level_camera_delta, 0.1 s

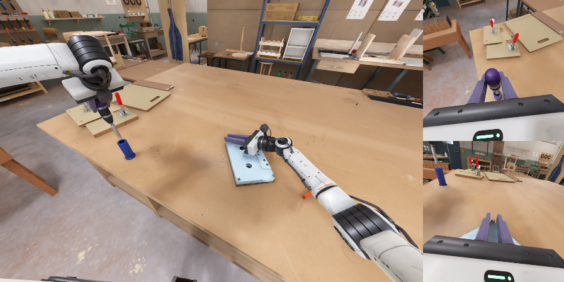R 86 475 533, -75 33 58, 61 1 79, 19. L -406 258 463, -56 70 44, 61 0 79, 34. Base. Camera 529, 0 68 73, 100 0 0

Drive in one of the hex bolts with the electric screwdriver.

R507484493500496498497 L523499493500505501490 B500500500
